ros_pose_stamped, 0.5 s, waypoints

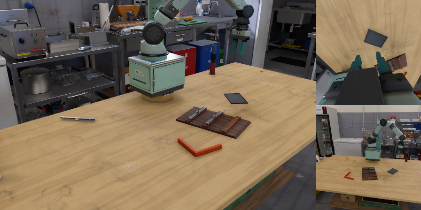R 265 373 258, 2 -12 -99, 100 -8 2, 46. Camera 1220 -1065 647, -69 60 -40, 66 75 0
pose: {position: {x: 0.2653, y: 0.3734, z: 0.2581}, orientation: {x: 0.733, y: 0.677, z: -0.035, w: 0.049}}
gripper: {position: 0.0457}

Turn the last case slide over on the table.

pose: {position: {x: 0.3599, y: 0.2022, z: 0.2582}, orientation: {x: 0.771, y: 0.629, z: -0.084, w: 0.056}}
